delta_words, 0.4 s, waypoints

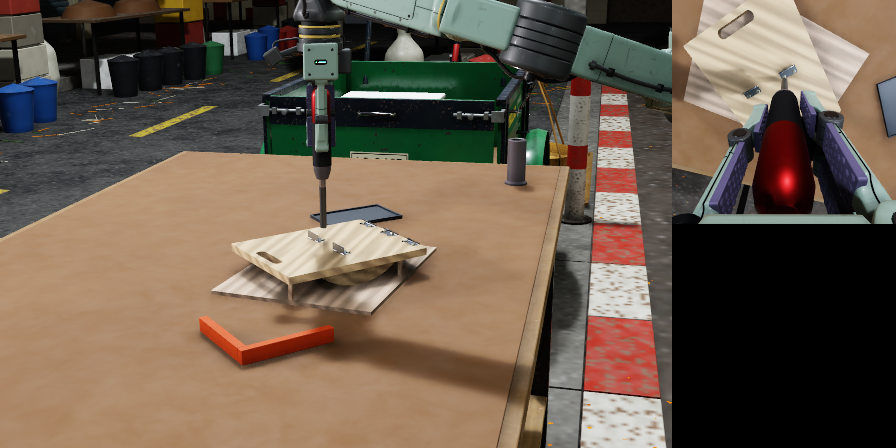R -28 274 1421, -1 100 -1, -4 1 100, 29. Base. Camera 483, -1 28 96, 100 2 0

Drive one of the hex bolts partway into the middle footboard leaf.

R right 66 down 1 away 17 close 14 B500500500
